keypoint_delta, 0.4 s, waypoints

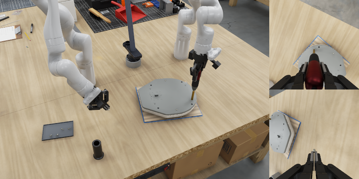R -143 876 841, 48 86 14, -71 48 -52, 2. L 304 767 947, 1 100 -1, -65 0 -76, 34. Camera 1741, 0 67 74, 100 0 0

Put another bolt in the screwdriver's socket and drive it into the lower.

R528497503494501508508495505 L501504501506500510488501489
